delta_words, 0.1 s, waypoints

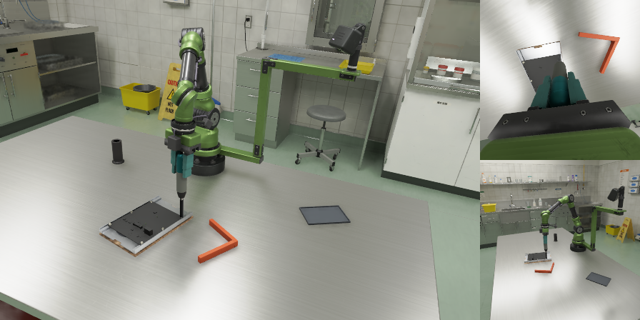R -136 515 945, -3 100 -4, 83 0 -56, 31. Camera 703, 3 44 90, 100 -7 0

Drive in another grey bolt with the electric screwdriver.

R down 5 tipaway 0 close 31
